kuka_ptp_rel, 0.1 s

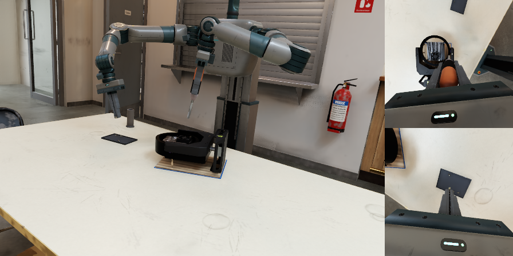R joints 88 41 -113 86 -72 59 17, 635 -237 117, -9 28 -96, 32 -90 -29, 2. L joints 76 41 -67 111 -91 97 11, 569 166 297, 0 -18 -98, -83 -54 11, 35. Torso joints 776. Base. Camera 1597 917 475, -78 -57 -26, -60 79 8

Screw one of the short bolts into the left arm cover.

R: PTP_REL {A1 -0.40, A2 0.31, A3 1.50, A4 0.01, A5 0.33, A6 0.37, A7 -6.85}
R: GRIP(0.1)
L: PTP_REL {A1 -0.59, A2 -1.97, A3 0.50, A4 -1.74, A5 -0.21, A6 -1.81, A7 -0.18}
L: GRIP(25.4)
